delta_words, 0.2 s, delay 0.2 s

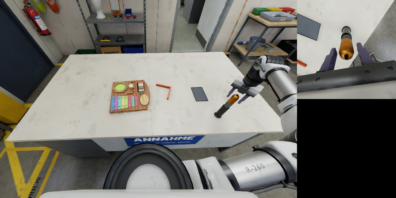R 489 489 388, 0 100 -1, 65 -1 -76, 52. Base. Head 0 52. Camera 685, 0 79 62, 100 0 0

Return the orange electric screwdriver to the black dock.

R left 1 up 62 tipaway 0 B500500500 E500500
